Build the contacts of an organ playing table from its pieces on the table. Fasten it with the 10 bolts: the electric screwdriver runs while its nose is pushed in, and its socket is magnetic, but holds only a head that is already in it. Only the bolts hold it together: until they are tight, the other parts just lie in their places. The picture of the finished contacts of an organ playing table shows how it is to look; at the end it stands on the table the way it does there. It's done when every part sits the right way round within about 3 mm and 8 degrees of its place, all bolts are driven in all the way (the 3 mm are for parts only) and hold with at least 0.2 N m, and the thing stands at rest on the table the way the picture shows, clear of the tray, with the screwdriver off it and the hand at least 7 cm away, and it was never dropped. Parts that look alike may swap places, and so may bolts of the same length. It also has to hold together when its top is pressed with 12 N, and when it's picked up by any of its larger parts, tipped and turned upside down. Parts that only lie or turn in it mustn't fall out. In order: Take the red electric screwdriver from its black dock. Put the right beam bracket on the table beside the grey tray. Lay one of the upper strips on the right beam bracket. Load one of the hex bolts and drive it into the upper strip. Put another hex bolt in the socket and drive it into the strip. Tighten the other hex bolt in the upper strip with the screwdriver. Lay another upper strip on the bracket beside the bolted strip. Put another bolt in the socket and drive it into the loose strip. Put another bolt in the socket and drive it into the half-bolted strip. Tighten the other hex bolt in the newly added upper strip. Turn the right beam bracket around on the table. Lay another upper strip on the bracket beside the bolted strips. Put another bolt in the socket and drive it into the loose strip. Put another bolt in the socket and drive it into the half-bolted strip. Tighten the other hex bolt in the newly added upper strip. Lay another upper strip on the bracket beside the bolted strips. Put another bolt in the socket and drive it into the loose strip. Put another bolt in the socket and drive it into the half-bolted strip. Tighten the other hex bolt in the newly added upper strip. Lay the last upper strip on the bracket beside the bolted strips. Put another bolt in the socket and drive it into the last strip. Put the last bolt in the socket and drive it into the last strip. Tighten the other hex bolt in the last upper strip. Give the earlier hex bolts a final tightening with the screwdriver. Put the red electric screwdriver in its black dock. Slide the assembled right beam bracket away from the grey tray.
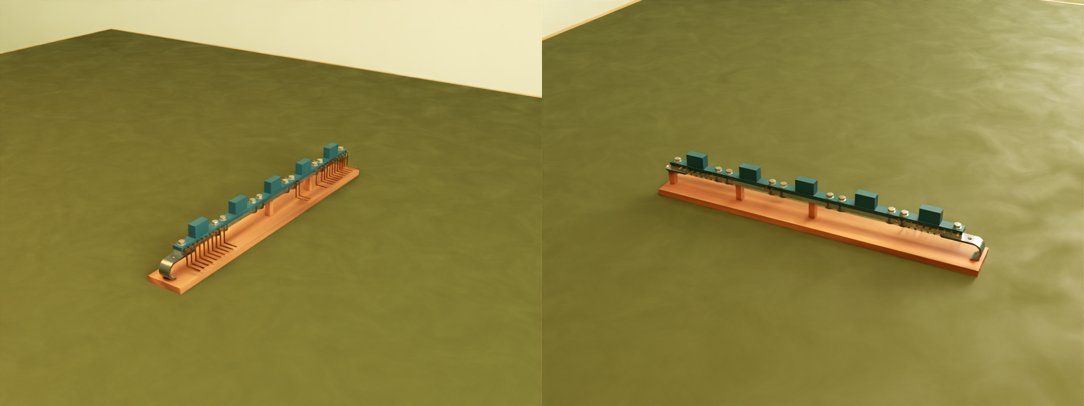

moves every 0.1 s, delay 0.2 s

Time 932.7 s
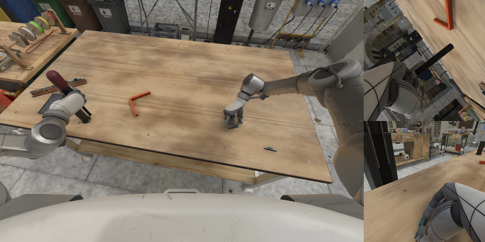C559 R567670346514585450405498469009t517533623i518569624m507547575r489544567e605572323 L386610351431507572428489431000t524431612i522455568m506457569r489459563e349538269 E500558

Rm500500504 Lr500498497
hold
Rr500500501
R500498499
R500497499 Lm500493496
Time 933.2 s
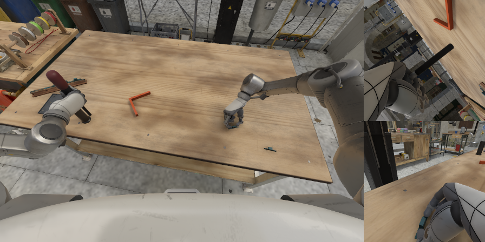C559 R567670346514585450405498469015t516528623i517573624m507547579r489543571e605572323 L386610351431507572428489431000t524431612i522455568m506457569r489459563e349538269 E500558

R500497499 Lr500499497
hold
hold
R501499499
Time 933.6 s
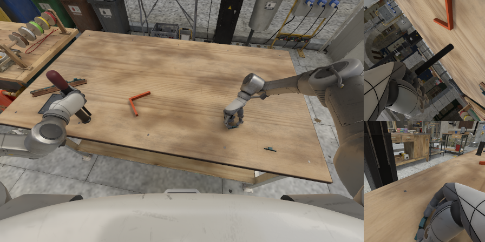C559 R567669346514586450405498469015t516528623i517573624m507547580r489543571e605572323 L386610351431507572428489431000t524431612i522455568m506457569r489459563e349538269 E500558

hold
hold
Lr501499498
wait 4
R501498499 Lr499499498
R501495499
R501492499500502500500
R501488499500506500500 Li499499499
R502488498500512500500
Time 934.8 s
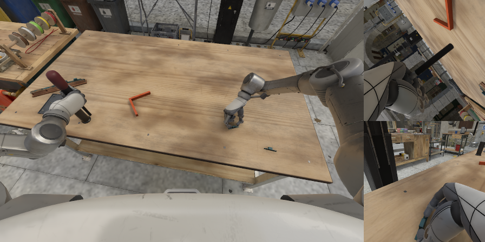C559 R567668347514585450405498469015t516528623i517573624m507547580r489543571e605571323 L386610351431507572428489431000t524431612i522455568m506457569r489459563e349538269 E500558

R503491498500520500500 Lm499492497
R505494498500526500500t501504500i501496500
R505496499500530501500t500503499i500497499
R505498499501532501500t500504499i500496499m500500498r500500498
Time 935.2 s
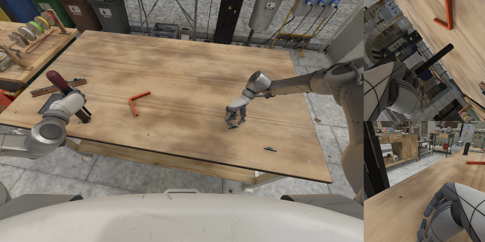C559 R567664346506585448401498486015t516528623i517573624m507547580r489543571e613567319 L386610351431507572428489431000t524431612i522455568m506457569r489459563e349538269 E500558

R505498498501533500500t500503499i500497499m500500497r500500497
R505498497500533500500m500500497r500500497 Li500500498
R505498497500533501500t500500501i500501500m500500502r500500502
R504498497501533501500i500501500 Lm500493496r500499497
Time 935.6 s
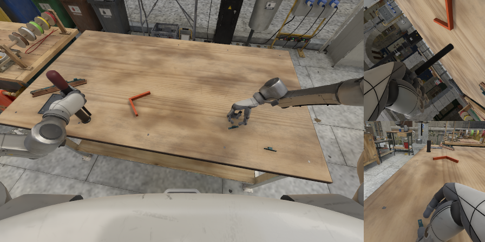C559 R568663347483586451405499532010t517532622i518569623m507547578r489543570e627564308 L386609351431507572428489431000t524431612i522455568m505456569r489459564e349538269 E500558

R504498496502533500500
R504499496502532499500
R503498496503531496500t500500499
R503498496505527491500
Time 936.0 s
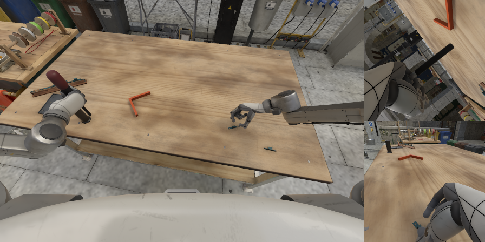C559 R569662347462586465431499572010t517532623i518569623m507547580r489543571e639563292 L386610351431507572428489431000t524431612i522455568m506457569r489459563e349538270 E500558

R502497496508520484500
R501497497509513479500
R499498497510506475500 Li500500499
R498500497508502475500
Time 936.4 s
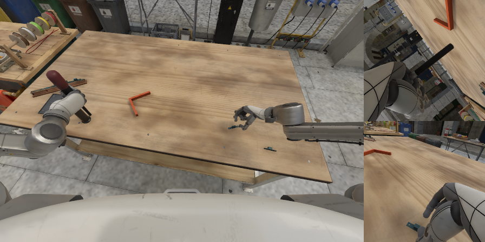C559 R570662347465593487463499593010t517532622i518569623m507547580r489543572e646564279 L386609351431507572428489431000t524431612i522455568m506457569r489459563e348538270 E500558

R498500498506500481500
R500500498504499488500
R500500498502499494500
hold
